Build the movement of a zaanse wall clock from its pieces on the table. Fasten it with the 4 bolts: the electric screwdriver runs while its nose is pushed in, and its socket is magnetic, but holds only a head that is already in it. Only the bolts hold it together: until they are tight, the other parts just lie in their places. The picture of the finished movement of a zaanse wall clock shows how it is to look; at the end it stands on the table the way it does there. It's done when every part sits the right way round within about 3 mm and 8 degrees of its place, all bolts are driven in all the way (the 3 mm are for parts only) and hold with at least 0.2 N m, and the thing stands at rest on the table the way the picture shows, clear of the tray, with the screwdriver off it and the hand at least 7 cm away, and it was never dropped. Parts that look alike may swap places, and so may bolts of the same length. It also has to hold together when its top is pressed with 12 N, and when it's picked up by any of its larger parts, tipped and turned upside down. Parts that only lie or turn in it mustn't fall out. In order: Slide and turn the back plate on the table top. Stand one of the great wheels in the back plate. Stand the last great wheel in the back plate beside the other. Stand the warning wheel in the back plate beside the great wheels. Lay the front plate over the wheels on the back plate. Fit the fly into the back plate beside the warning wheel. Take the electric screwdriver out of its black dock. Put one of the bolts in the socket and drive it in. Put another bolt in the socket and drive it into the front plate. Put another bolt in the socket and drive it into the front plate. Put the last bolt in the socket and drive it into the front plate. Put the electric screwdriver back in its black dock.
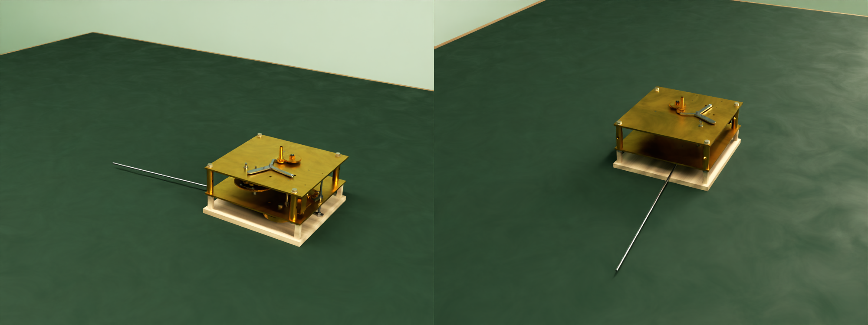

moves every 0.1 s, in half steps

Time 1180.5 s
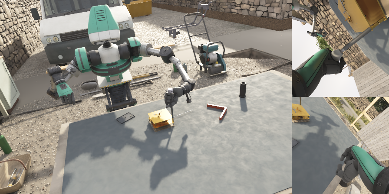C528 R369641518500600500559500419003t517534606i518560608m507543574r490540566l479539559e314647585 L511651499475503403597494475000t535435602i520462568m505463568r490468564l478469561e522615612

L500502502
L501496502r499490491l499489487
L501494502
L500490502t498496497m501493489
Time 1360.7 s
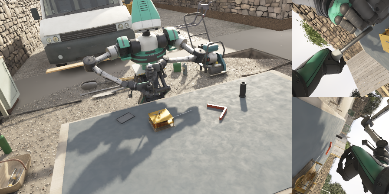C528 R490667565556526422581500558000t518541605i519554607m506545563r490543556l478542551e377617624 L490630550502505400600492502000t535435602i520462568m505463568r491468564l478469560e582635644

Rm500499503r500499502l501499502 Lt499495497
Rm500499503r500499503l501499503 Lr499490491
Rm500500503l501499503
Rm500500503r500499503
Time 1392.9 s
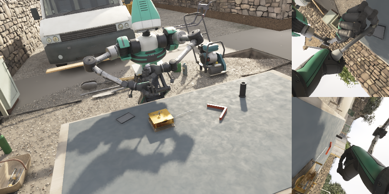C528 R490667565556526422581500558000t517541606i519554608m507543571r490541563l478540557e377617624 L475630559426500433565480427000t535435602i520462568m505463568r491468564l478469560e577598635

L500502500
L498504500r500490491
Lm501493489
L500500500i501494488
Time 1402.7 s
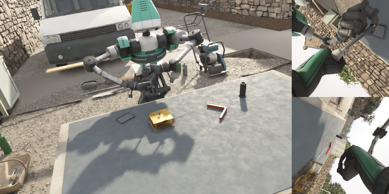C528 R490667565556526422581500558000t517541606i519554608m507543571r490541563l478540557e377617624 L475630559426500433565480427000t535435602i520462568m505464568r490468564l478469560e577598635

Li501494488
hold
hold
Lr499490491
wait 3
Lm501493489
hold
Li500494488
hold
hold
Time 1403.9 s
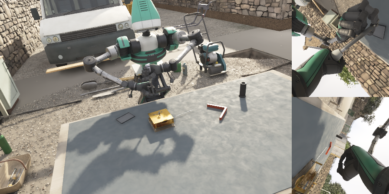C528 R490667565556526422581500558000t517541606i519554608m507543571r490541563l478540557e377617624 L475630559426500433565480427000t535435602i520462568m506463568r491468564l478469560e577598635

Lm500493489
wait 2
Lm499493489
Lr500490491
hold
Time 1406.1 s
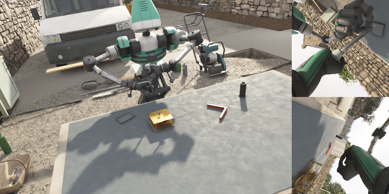C528 R488667567556526422581500558000t518542606i519552607m507543571r490541563l479540557e376616625 L475630556429500430569481430000t535435602i520462568m505463568r490468564l478469560e576599635

R477494517505510495500t500492501i499507501r500499503l500499503 L497512446503476503500
R476488513506516491500t500493501m500500502r500500502l500500502 L496516433505472503500
R476484506509520490500t500495501i499505501m500500502 L499520423505468503500
R475480502511524490500m499500502l500500501 L499522421505464503500
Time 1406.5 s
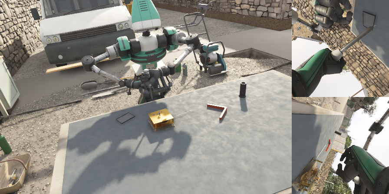C528 R483665568548528417587492548002t518535606i518560608m507543573r490540566l478539559e371618632 L475634541444501417582485445000t535435602i520462568m505463568r490468564l478469560e572604632

R474480497513526489500i500501500 L501522424505466505500r499490492
R474482496513526489500m500500501 L500520426505468505500
R473480493515528489500 L498522427505468503500
R471480493517530492500 L495526431505470503500i500494488
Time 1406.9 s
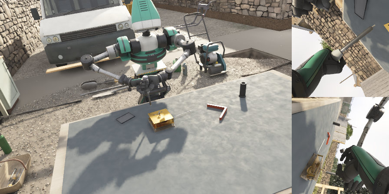C528 R477661567534534412594481529003t518534607i518560608m506543574r490541566l479539560e369617637 L476639525464502407593490464000t535435602i520462568m505463568r491468564l478469560e563612628

R471478491518532492500 L495530445505474503500r500490491
R473478491518532492500 L498530460503480503500m501494489
R473478491520530493500 L500526477502488500500
R473478493522530493500 L501522490
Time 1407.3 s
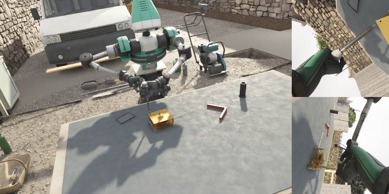C528 R471657565517545412596474505003t518534607i518560608m506543574r490541566l479539560e367614640 L476645518474504403596492474000t535435602i520462568m506463568r491468564l478469560e555619627

R473478491524530496500 L500514498500498500500
R475478492526528496500 L500510500
R475478492528526495500 Lm500493489
R475478492528526495500
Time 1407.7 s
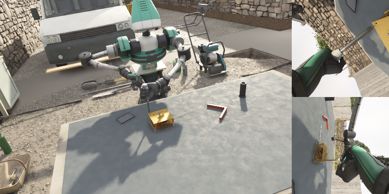C528 R465653563502560420594472481003t518534607i518560608m506543574r490541566l479539560e366612641 L476647517475503403597492475000t535435602i520462568m506463568r491468564l478469560e553621627

R475480492528524495500 L500498502502500500500i501494489r499491491
R475480494528524495500
R473480491529524493500 Lm499494489
R475480492531522493500
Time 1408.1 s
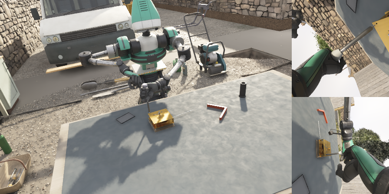C528 R459650562493575434588474461003t518534607i518560608m506543574r490541566l479539560e366610641 L476647517475503403597493475000t535435602i520462568m505463568r491468564l478469560e554621627

R478482490531520491500
R478480490531520491500 Lr498490491
R476482490531520491500
R476482490531520491500
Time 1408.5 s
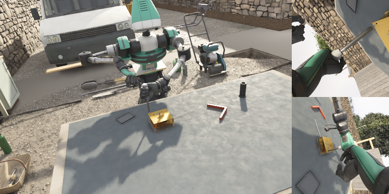C528 R454647560490588454580480444003t518534607i518560608m506543574r490541566l479539560e367609640 L476647517475503403597493475000t535435602i520462568m505463568r490468564l478469560e554621627

R476482488532520489500
R478482488532520489500 Lt498496497
R476482488532520489500 Lr499490491
R476484490530520489500 Lm500493489
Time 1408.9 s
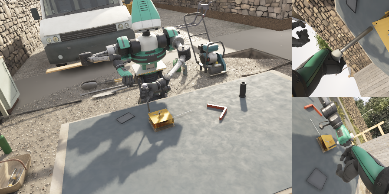C528 R450644559492597476570489429003t518534607i518560608m506543574r490541566l479539560e368609637 L476647517475503403597493475000t535435602i520462568m505463568r490468564l478469560e554621627

R476486490530520487500
R480486491528518488500
R482486491523514489500
R485490492518512492500 Lr500490491
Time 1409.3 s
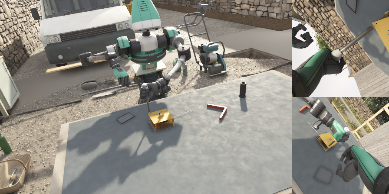C528 R446642557498600495561497421003t518534607i518560608m506543574r490541566l479539560e369609634 L476647517475504403597493475000t535435602i520462568m505463568r491468564l478469560e554621627

R491492496512508493500
R496494499507506496500
R496496499 Li502494488
hold
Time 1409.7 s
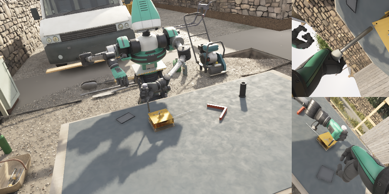C528 R445641557501600500558500418003t518534607i518560608m506543574r490541566l479539560e370609634 L476647517475503403597493475000t535435602i520462568m505463568r491468564l478469560e554621627

Lt499497498m501493489
hold
hold
Li501494488
Lr498491491
Lm500494489
hold
hold
Lm499493489
Li500494488
Lr499490491
Lt499496497
hold
hold
Lt499496498
Lr500490491
hold
hold
hold
Li501494489m500494489
hold
hold
hold
Lr499490491
hold
hold
hold
Lm501493489
hold
hold
Lr498490491
hold
hold
Lm500493489
Lt499496498
hold
Lm499494489r499490491
Li502494488
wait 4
Li501494488
hold
Lr500490491
Lm500493489
hold
L500502502
L500504502
Li500494489
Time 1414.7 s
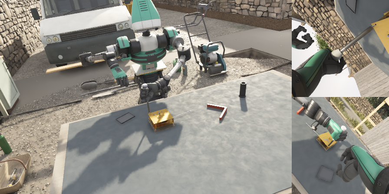C528 R445641557500600500558499418003t518534607i518560608m506543574r490541566l479539560e370609634 L476648517475503403597493475000t535435602i520462568m505463568r491468564l478469560e553621627

Lr499490491
L501500502
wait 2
Lt499496497
hold
L500500502
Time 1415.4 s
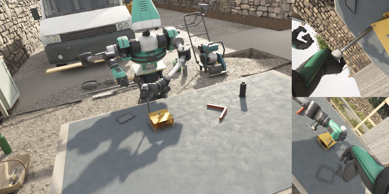C528 R445641557500600500558499418003t518534607i518560608m506543574r490541566l479539560e370609634 L476648517475503403597493475000t535435602i520462568m505463568r491468564l478469560e554622627

Lr498490491
Li501494488
hold
L502500500
hold
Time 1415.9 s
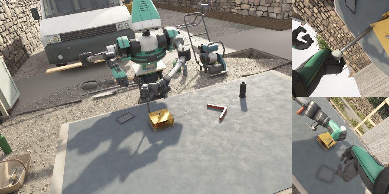C528 R445641557500600500558499418003t518534607i518560608m506543574r490541566l479539560e370609634 L476648517475503403597493475000t535435602i520462568m505463568r490468564l478469560e554622627

hold
Lm501493489r499490491
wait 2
Lt498496498
hold
Lm500494489
hold
L500500502
Lr500490491
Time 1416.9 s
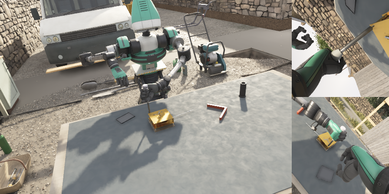C528 R445641557500600500558499418003t518534607i518560608m506543574r490541566l479539560e370609634 L476649517475503403597493475000t535435602i520462568m506463568r491468564l478469560e554622627

L500502502
L500502502t499496497m499493489
L500504502
L500506502
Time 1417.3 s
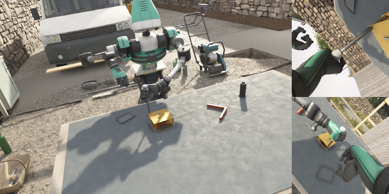C528 R445641557500600500558499418003t518534607i518560608m506543574r490541566l479539560e370609634 L476649517475503403597493475000t535435602i520462568m505463568r491468564l478469560e553623627

L500508500
L500510500r499490491
L500510500i502494489
L500510500
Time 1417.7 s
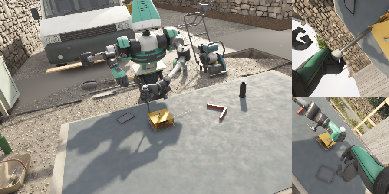C528 R445641557500600500558499418003t518534607i518560608m506543574r490541566l479539560e370609634 L476650517475504403596493475000t535435602i520462568m505463568r491468564l478469560e553623627

L501510502
hold
Lm500493489
hold
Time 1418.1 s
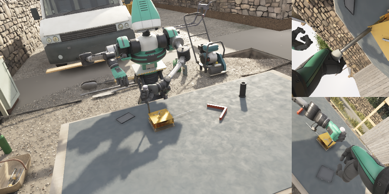C528 R445641557500600500558499418003t518534607i518560608m506543574r490541566l479539560e370609634 L476650517475504403596493475000t535435602i520462568m505463568r491468564l478469560e553623627

L500510502i501494488
hold
hold
Lm501493489
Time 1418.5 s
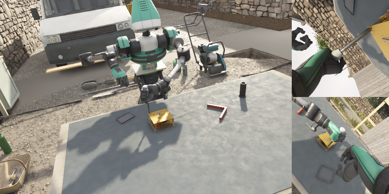C528 R445641557500600500558499418003t518534607i518560608m506543574r490541566l479539560e370609634 L476650517475504403596493475000t535435602i520462568m505463568r491468564l478469560e552623627

L500510502r498490491
hold
hold
Lt499496498
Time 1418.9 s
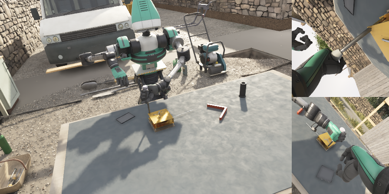C528 R445641557500600500558499418003t518534607i518560608m506543574r490541566l479539560e370609634 L476650517475504403596493475000t535435602i520462568m506463568r490468564l478469560e552623627

hold
Lr499490491
hold
L501510502i500494488m500494489e500502500
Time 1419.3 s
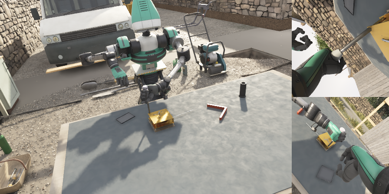C528 R445641557500600500558499418003t518534607i518560608m506543574r490541566l479539560e370609634 L476650517475504403596493475000t535435602i520462568m506463568r490468564l478469560e552623627

hold
Lr500490491
hold
hold
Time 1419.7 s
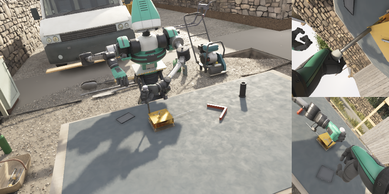C528 R445641557500600500558499418003t518534607i518560608m506543574r490541566l479539560e370609634 L476651517475504403596493475000t535435602i520462568m506463568r491468564l478469560e552622627

L502510500i501494488
hold
hold
hold
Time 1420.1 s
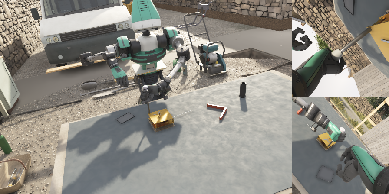C528 R445641557500600500558499418003t518534607i518560608m506543574r490541566l479539560e370609634 L476651517475504403597493475000t535435602i520462568m506463568r491468564l478469560e552622627

Lm499493489
hold
L501510502
Lr499490491
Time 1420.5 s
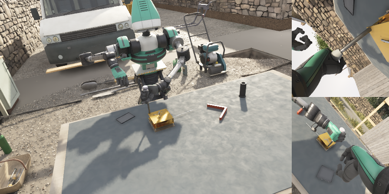C528 R445641557500600500558499418003t518534607i518560608m506543574r490541566l479539560e370609634 L476651517475504403597493475000t535435602i520462568m505463568r491468564l478469560e552622627

hold
hold
L500510502m500493489
hold
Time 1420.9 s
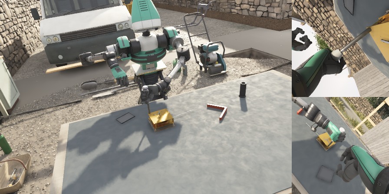C528 R445641557500600500558499418003t518534607i518560608m506543574r490541566l479539560e370609634 L476651517475504403597493475000t535435602i520462568m505463568r491468564l478469560e552623627

hold
Li502494488
Lm501493489
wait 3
Li501494488
hold
L500506502
L500500502t498495497
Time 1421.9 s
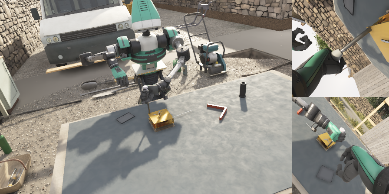C528 R445641557500600500558499418003t518534607i518560608m506543574r490541566l479539560e370609634 L476651517475504403596493475000t535435602i520462568m506463568r491468564l478469560e552622627

L500496502
L500496502m500494489
L501490502
L502478500
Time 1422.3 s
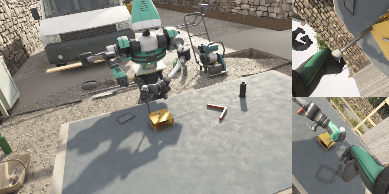C528 R445641557500600500558500418003t518534607i518560608m506543574r490541566l479539560e370609634 L476650517475504403596493475000t535435602i520462568m506463568r491468564l478469560e553622627

L502474500
L501484502r498490491
Lm499493489
Li500494488
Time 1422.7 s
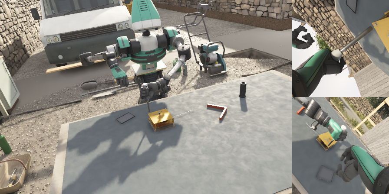C528 R445641557500600500558499418003t518534607i518560608m506543574r490541566l479539560e370609634 L476647518475504403597493475000t535435602i520462568m505463568r490468564l478469560e554620627

hold
Lr499490491
hold
hold
Li501494488
hold
Lm500494489
hold
hold
Lt499496496r500490491
hold
hold
Lt499496498i501494488m501493489
hold
Lr499490491
hold
hold
Lt499496498
Lm500494489
hold
hold
Lm499493489
hold
Lr498490491
hold
hold
hold
Lt499496497
hold
Lr499490491
hold
Lm500494489
hold
hold
hold
hold
Lr500490491
hold
Lm501493489
hold
hold
hold
Lt499496498r499490491
Lm500494489
hold
hold
hold
Lm499493489
Lr498490491
hold
hold
hold
hold
hold
hold
Li502494488
Lr499490491
Lm500493489
hold
hold
Li501494488
hold
Lt498496497
Lr500490491
hold
hold
Li500494488
Lm501494489
hold
Lt499496498r499490491
hold
hold
Lm500493489
hold
hold
Li501494488r498490491
Lm499494489
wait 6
Lr499490491
Lm500493489
hold
hold
hold
Lr500490491
hold
hold
hold
hold
hold
Lm501494489
Li502494488r499490491
hold
hold
hold
Lm500493489
Li501494489r498490491
hold
hold
Lm499494489
hold
Li500494488
hold
hold
hold
hold
Lr499490491
hold
hold
Ll499490488
Li501494488m500493489
Lr500490491
hold
hold
hold
hold
hold
Ll500490488
hold
Lm501493489r499490491
hold
hold
hold
hold
Lm500494489
Lr498490491
hold
hold
Lm499493489
hold
hold
Li502494488
Lt499495497
hold
hold
Lr499490492
Li501494488
Lm500493489
L500494500
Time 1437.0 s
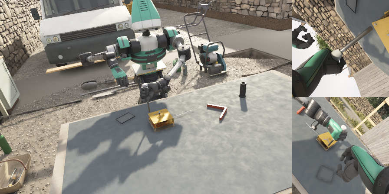C528 R445641557500600500558499418003t518534607i518560608m506543574r490541566l479539560e370609634 L476647517475504403597493475000t535435602i520462568m505463568r491468564l478469560e554620627

L502488500r500490491
L508482502500498500500
L523476508502496499500
L542474513502492499500
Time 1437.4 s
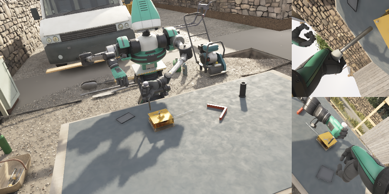C528 R445641557501600500558499418003t518534607i518560608m506543574r490541566l479539560e370609634 L479643518477504403597492477000t535435602i520462568m505463568r491468564l478469560e557619627

L562472518502488500500i500494488
L578476524500484500500
L592482529500480500500
L599490531500478500500r499491491
